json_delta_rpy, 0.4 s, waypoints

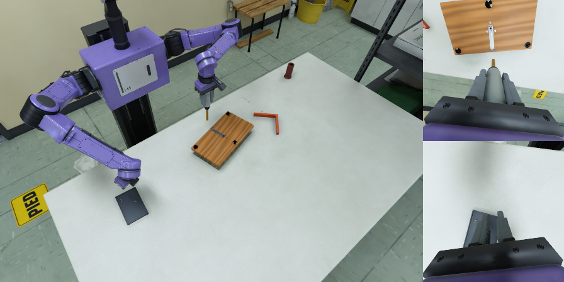R 443 -281 84, -39 -12 -91, -32 95 2, 19. L 394 197 233, 2 0 -100, -2 -100 0, 32. Base. Camera 1097 -345 1088, -47 38 -79, 63 78 0

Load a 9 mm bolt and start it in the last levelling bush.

{"right": {"position": {"x": 21.4, "y": -30.9, "z": -14.0}, "rotation": {"roll": 6.6, "pitch": -21.1, "yaw": 36.4}}, "left": {"position": {"x": -2.2, "y": 101.7, "z": -13.7}, "rotation": {"roll": 0.4, "pitch": 0.2, "yaw": 0.0}, "grip": 0.00}, "base": {"forward": 0.2, "left": 0.0, "turn_left": 0.0}}
